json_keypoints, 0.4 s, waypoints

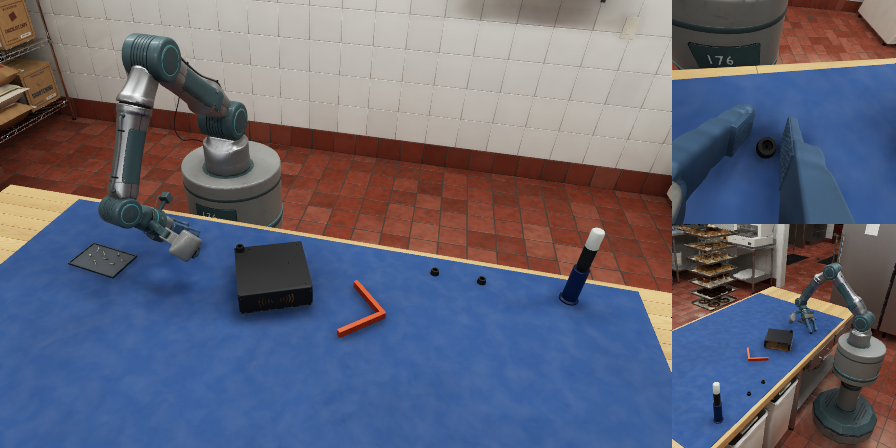R 393 46 29, -64 34 -69, 47 88 0, 34. Base. Camera 1375 664 884, -79 -16 -59, -23 97 3
{"arm": {"points": [469.7, 5.6, 111.9, 380.2, 22.8, 29.4, 405.4, 70.2, 29.4]}, "base": [0.0, 0.0, 0.000]}

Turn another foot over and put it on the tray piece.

{"arm": {"points": [434.1, 18.8, 141.2, 384.3, 20.3, 28.4, 411.9, 69.7, 31.1]}, "base": [0.1, -0.3, 0.000]}
